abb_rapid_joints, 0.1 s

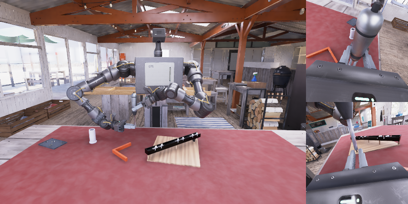R joints 37 65 -120 115 38 33 -146, 282 -198 92, 34 94 0, 94 -34 0, 11. L joints 49 3 -68 123 -57 -33 -102, 286 -192 223, -8 -88 -47, -100 9 0, 35. Torso joints 742. Base. Camera 1359 -188 527, -96 11 -24, 11 99 0
T_ROB_R: MoveAbsJ [36.8,65.1,-119.6,115.1,38.4,32.6,-145.8], vmax, fine, tool0;
T_ROB_R: g_MoveTo 11.4;
T_ROB_L: MoveAbsJ [49.2,2.9,-68.4,122.9,-57.1,-32.7,-102.2], vmax, fine, tool0;
T_ROB_L: g_MoveTo 35.4;
Set_torso [741.5];
Set_base [0.0,0.0,0.0];

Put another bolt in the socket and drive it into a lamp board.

T_ROB_R: MoveAbsJ [36.4,66.4,-119.7,114.5,38.7,34.3,-145.5], vmax, fine, tool0;
T_ROB_R: g_MoveTo 17.4;
T_ROB_L: MoveAbsJ [50.6,2.6,-68.1,123.8,-58.0,-32.6,-99.7], vmax, fine, tool0;
T_ROB_L: g_MoveTo 0.5;
Set_base [0.1,0.1,0.0];
